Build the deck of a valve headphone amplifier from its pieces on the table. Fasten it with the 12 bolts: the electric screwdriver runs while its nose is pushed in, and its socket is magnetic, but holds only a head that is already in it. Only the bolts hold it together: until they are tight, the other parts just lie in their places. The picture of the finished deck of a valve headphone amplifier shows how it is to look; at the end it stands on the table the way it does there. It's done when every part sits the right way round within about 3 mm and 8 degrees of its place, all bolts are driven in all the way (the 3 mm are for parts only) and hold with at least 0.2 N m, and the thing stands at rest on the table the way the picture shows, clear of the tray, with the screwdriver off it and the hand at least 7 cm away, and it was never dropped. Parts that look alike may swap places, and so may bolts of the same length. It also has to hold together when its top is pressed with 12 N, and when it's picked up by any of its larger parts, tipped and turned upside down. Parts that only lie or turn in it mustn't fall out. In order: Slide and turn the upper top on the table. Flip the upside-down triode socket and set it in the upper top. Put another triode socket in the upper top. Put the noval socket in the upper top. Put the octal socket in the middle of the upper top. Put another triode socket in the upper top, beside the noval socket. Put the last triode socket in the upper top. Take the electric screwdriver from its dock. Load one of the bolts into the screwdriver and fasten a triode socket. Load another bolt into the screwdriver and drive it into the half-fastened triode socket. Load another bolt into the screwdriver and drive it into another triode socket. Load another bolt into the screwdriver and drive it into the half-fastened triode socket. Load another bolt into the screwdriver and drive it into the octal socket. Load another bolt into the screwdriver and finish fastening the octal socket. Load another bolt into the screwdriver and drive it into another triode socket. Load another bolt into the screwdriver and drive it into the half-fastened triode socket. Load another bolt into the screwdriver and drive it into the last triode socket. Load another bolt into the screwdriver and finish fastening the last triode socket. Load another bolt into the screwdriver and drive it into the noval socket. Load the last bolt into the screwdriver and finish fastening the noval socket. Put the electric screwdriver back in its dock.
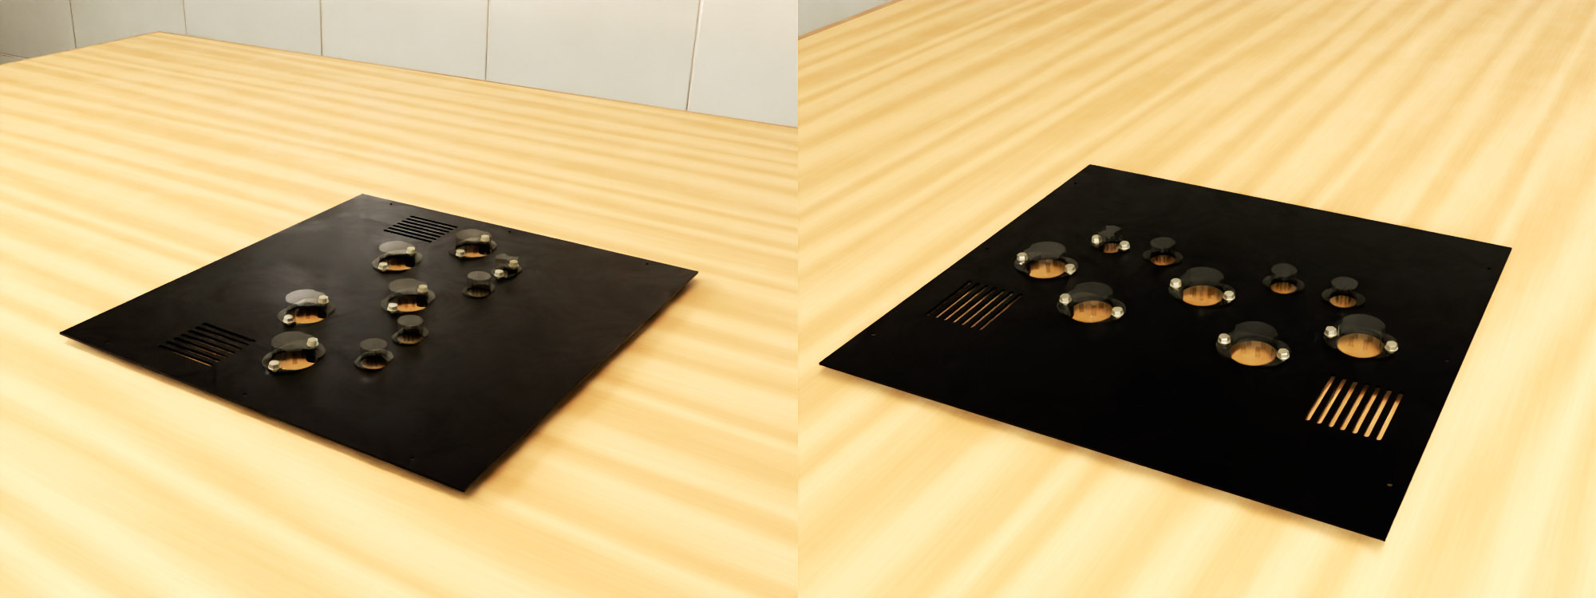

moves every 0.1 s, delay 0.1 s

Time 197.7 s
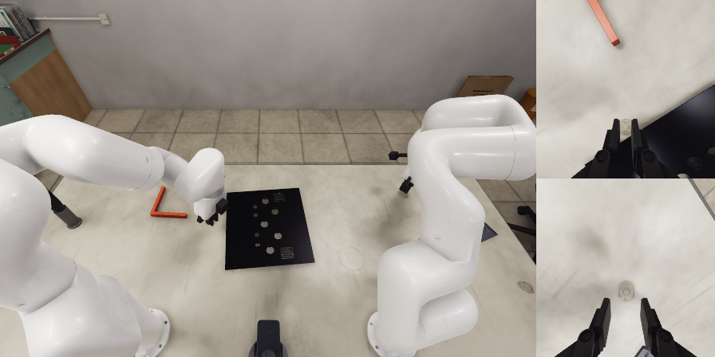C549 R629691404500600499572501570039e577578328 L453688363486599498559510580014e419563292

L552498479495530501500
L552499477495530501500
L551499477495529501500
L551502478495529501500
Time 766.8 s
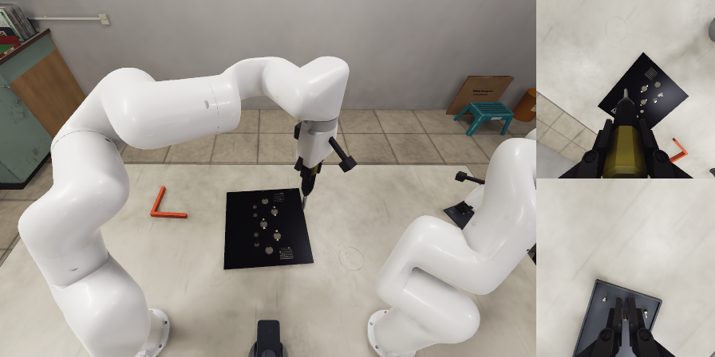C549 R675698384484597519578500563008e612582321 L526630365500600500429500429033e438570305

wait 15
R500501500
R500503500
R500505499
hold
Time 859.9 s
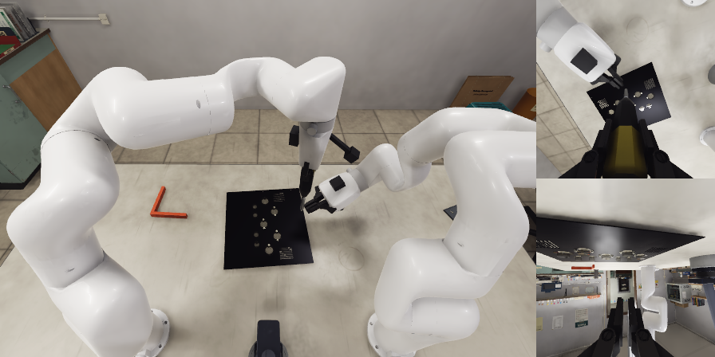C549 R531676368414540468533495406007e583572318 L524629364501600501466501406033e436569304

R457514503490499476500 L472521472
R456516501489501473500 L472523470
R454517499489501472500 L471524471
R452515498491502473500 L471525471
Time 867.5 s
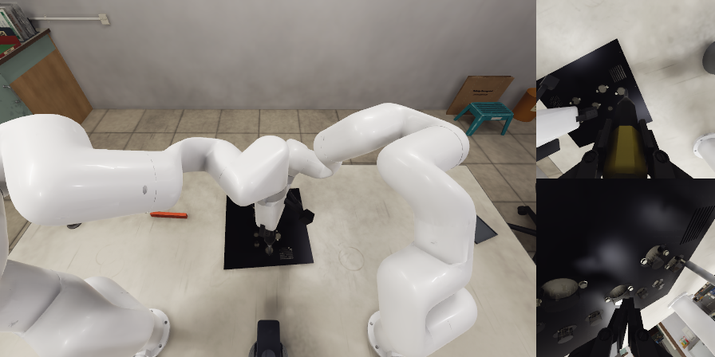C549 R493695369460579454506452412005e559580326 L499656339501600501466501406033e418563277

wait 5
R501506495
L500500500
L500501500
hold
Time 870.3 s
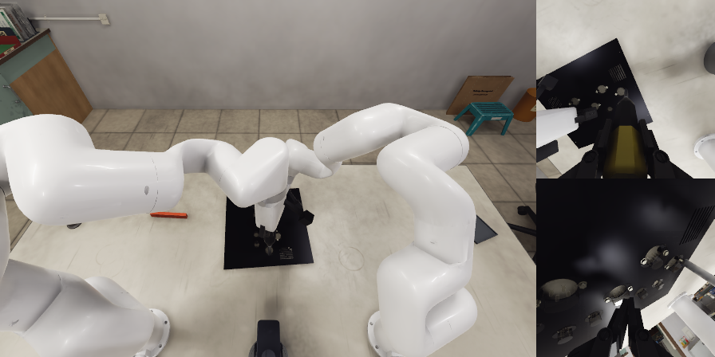C549 R493695369460579454506452413005e559580326 L499658339501600501466501406033e418563277

hold
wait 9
L500502500
L500504500
hold
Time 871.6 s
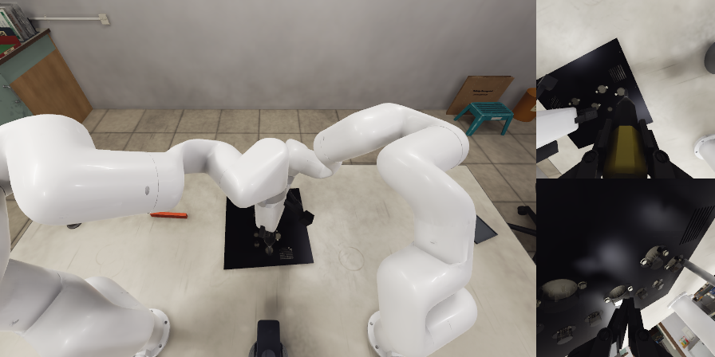C549 R493695369460579454506452413005e559580326 L499658339501600501466501406033e418563277

L499504500
L499505500
hold
L500505499
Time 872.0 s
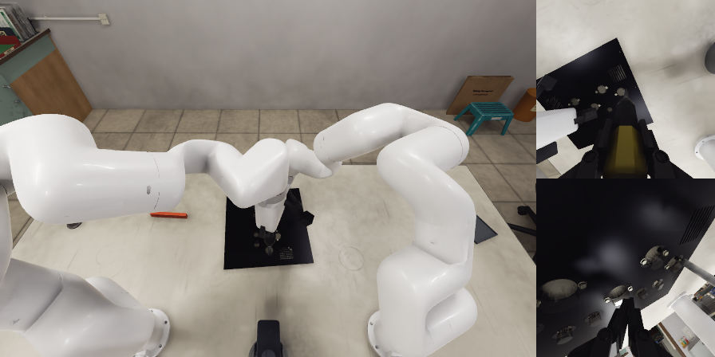C549 R493695369460579454506452413005e559580326 L499658340501600501465501406033e419563278

hold
hold
L499505500
hold
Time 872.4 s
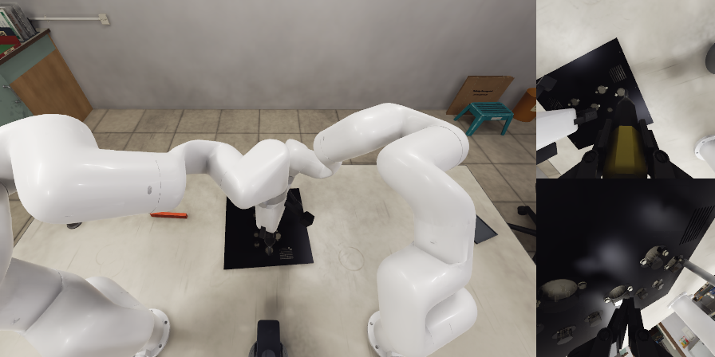C549 R493695369460579454506452413005e559580326 L499659339500600501465501406033e419563278

L499506500
hold
L499505499
L499505499
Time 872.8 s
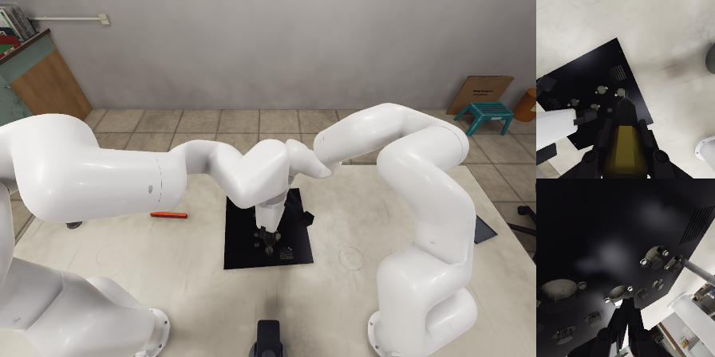C549 R493695369460579454506452413005e559580326 L499659340501600500466501406033e419563278

hold
hold
L499506499
hold
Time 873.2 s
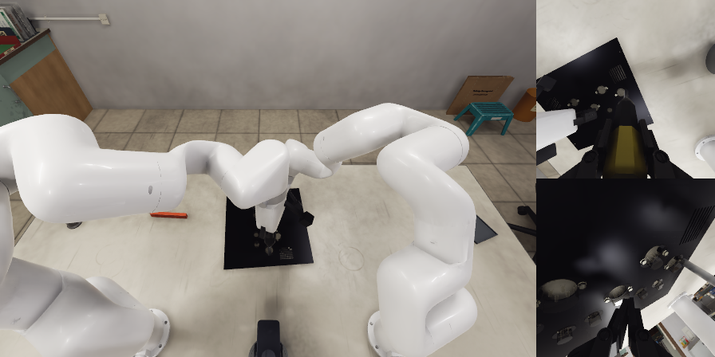C549 R493695369460579454506452413005e559580326 L499659340501600501466501406033e419563278

hold
hold
hold
hold
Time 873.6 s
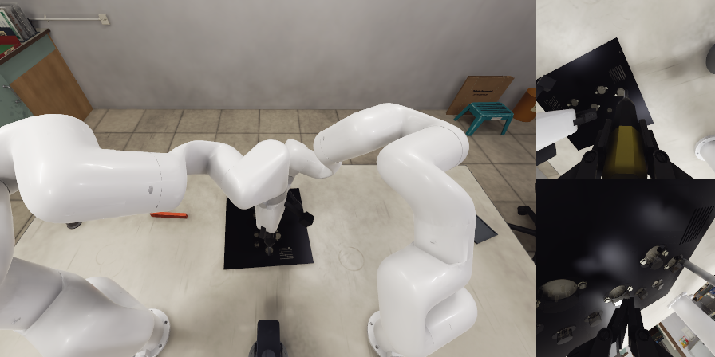C549 R493695369460579454506452413005e559580326 L499659340501600501466501406033e419563278

hold
hold
L499506499
hold
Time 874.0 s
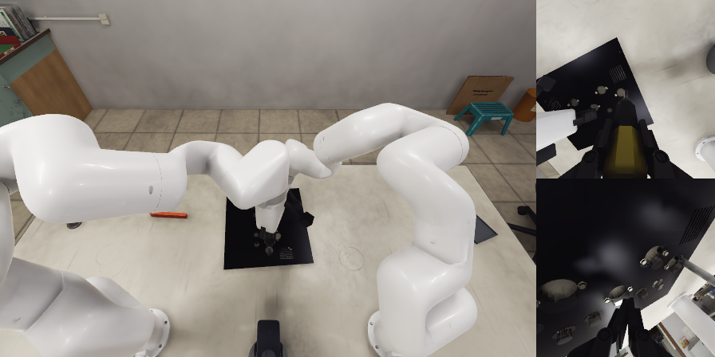C549 R493695369460579454506452413005e559580326 L499659340501600501466501406033e419563278

hold
hold
hold
hold
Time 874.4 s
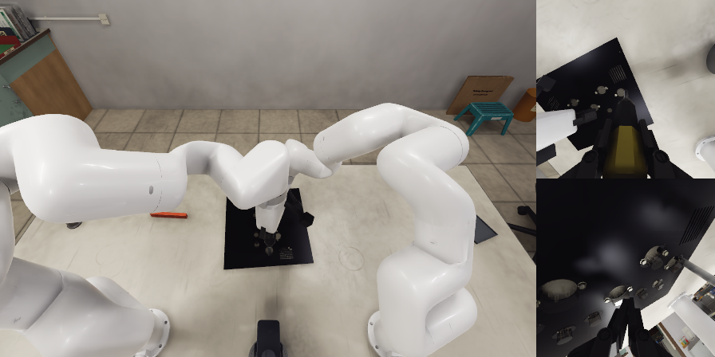C549 R493695369460579454506452413005e559580326 L499659340501600501466501406033e419563278

hold
L499506499
hold
hold
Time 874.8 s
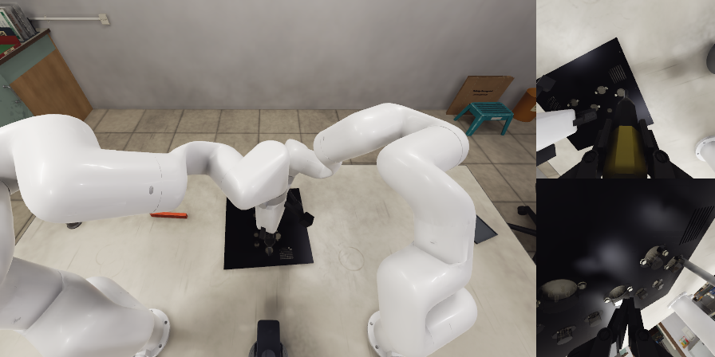C549 R493695369460579454506452413005e559580326 L499660340501600501466501406033e419563278

hold
hold
hold
hold
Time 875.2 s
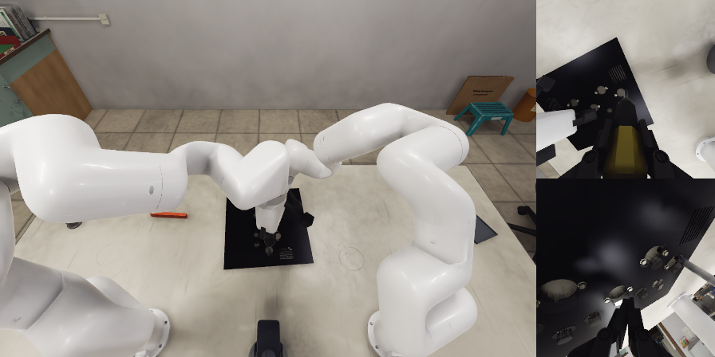C549 R493695369460579454506452413005e559580326 L499660340500600501466501406033e419563278

hold
hold
L499506500
hold
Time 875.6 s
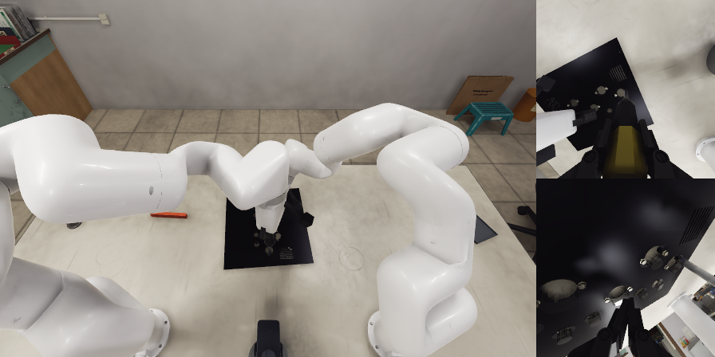C549 R493695369460579454506452413005e559580326 L499660340501600501466501406033e419563278

hold
hold
hold
Le505501492
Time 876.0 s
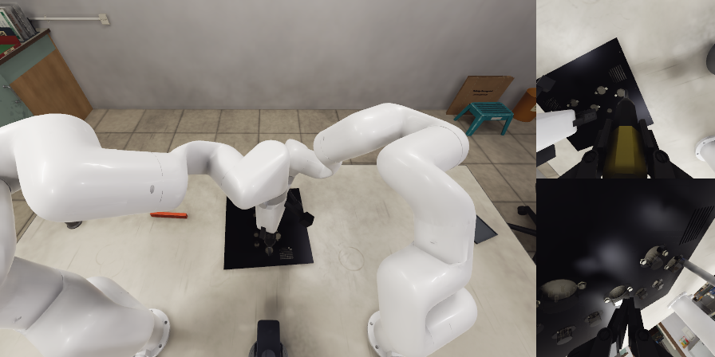C549 R493695369460579454506452413005e559580326 L499660340501600500466500406033e419563279

hold
L499504499
L499501499
L499497499
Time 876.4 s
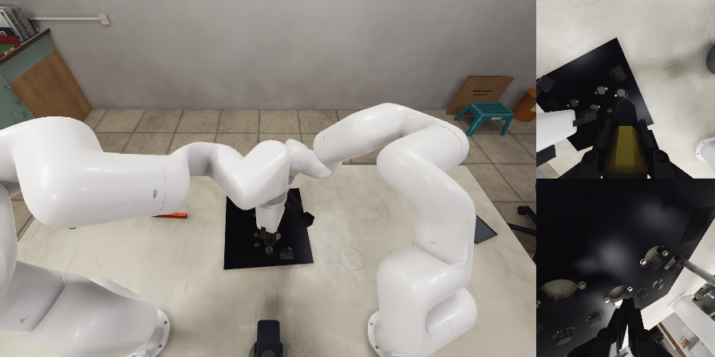C549 R493695369460579454506452413005e559580326 L499660340501600500466501406033e421563277

L499495499
L499495499
L500495500
hold
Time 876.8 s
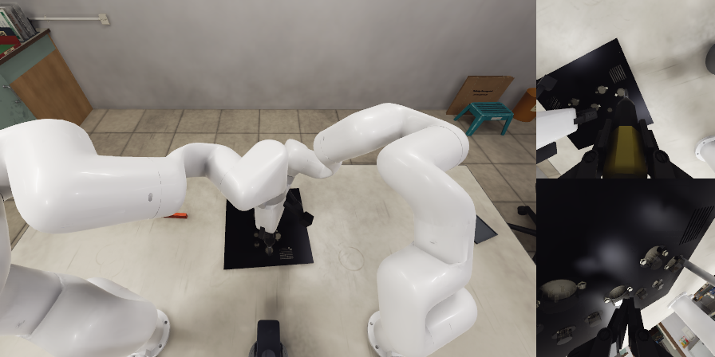C549 R493695369460579454506452413005e559580326 L499659339501600501466502406033e420563275

hold
hold
hold
hold
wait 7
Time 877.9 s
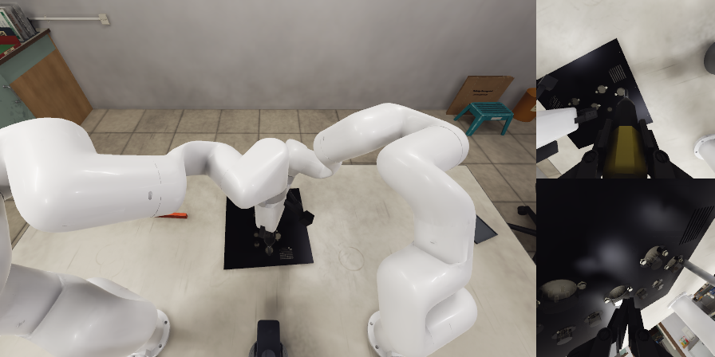C549 R493695369460579454506452413005e559580326 L499658339501600501466501406033e420563275

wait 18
R501504496 L500497500
R500498496 L500492500
R501492497 L501487500
R505487499500500499500 L504485503500501500500
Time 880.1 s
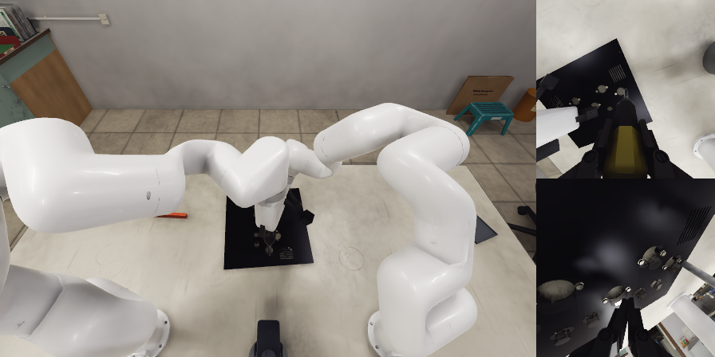C549 R493695368461579453506451413006e559580326 L499656339501600501466501406033e420563275

R515485502501501499500 L507486506500502500500
R530486502502501497500 L511486512500504500500
R543487503502501495500 L515487515500505500500
R551488507503502494500 L517486516500506500500
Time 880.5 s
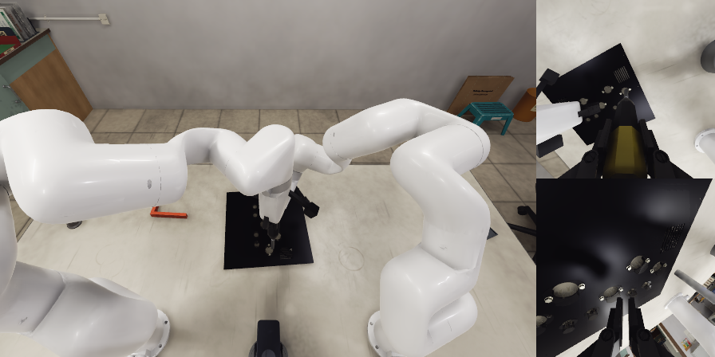C549 R501689369463581455504453412007e562576321 L503651343501600501462501408033e420563277

R555492508503502494500 L516487515500507500500
R556495507502502494500 L514487514500507500500
R555496506502501494500 L513488513500506500500
R556499504502501494500 L512489511500507500500
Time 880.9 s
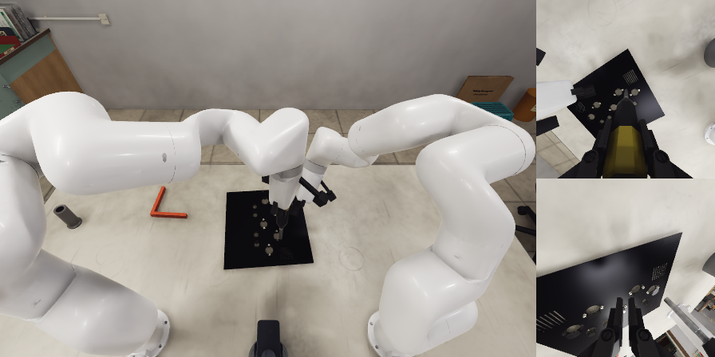C549 R523686372468585459497456410007e569571315 L509646349501600500453501412033e424563285

R557500504503501494500 L511489510500507500500
R557502502503502494500 L510488510500507499500
R555502502503502494500 L510488510501507500500
R557501503503502494500 L511489510500507500500
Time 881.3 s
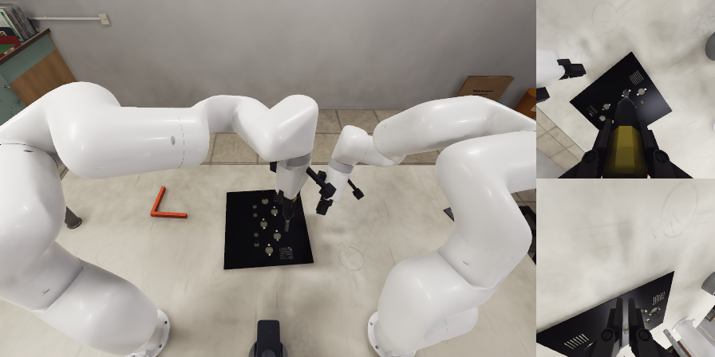C549 R546686373474589463492460409007e574568310 L513641353501600500445501417033e426564290

R558500505503501495500 L512488510500507500500
R557501505502501495500 L513487512500507500500
R557503504502502494500 L514486514500507500500
R555503504503502494500 L516485515500507500500
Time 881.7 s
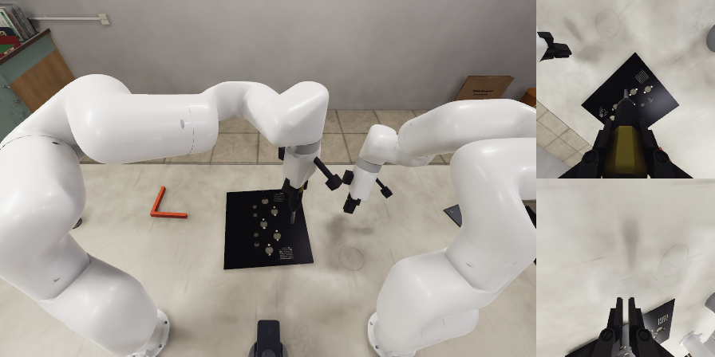C549 R570686375480592467487465407007e578567308 L518637358501600500437501423033e429565297

R553503506503502495500 L516485516500506500500
R555502508503502494500 L517486515500505500500
R555502507503501494500 L514488513500504500500
R556500507504502494500 L509491508
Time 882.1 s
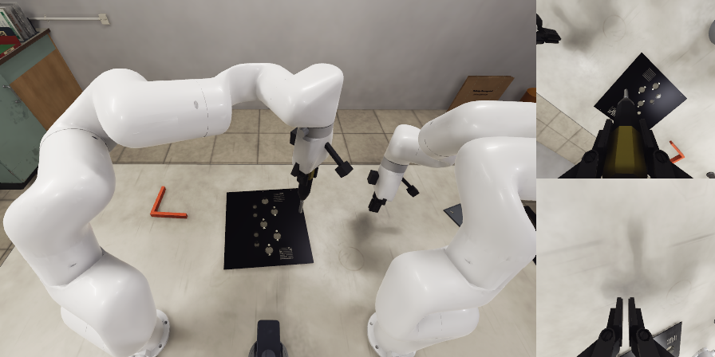C549 R592688377486595472482469407007e581568309 L525631364501600500431500428033e434569305

R557500506504502494500 L504494504
R555500503504502494500 L501497501501501499500
R554499501504502493500
R557498500504502493500 L500498500500500500500
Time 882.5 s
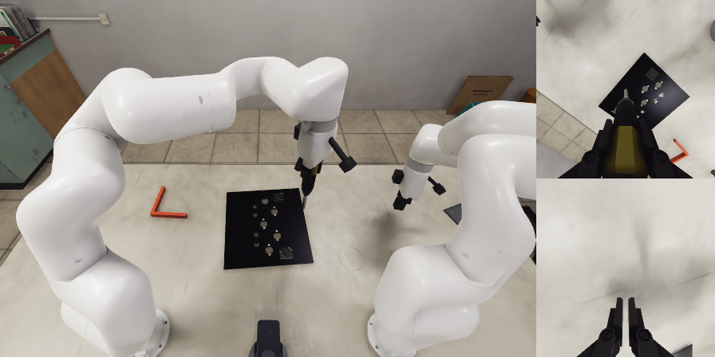C549 R615688379493597477477476405007e585569311 L526630365501600501429501430033e436570308

R555499500504502493500
R554498502504502493500
R555496504505502492500
R556497505504502493500
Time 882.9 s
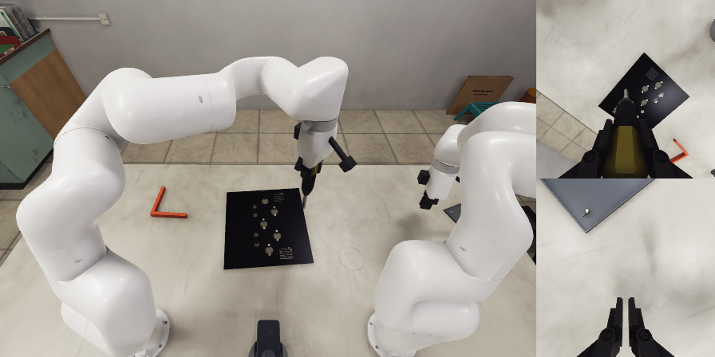C549 R638687380502599483473484405007e588570313 L526630366501600500429501429033e436570308

R557497504504502493500
R560497503504502493500
R560497501505502492500
R556501501504501493500
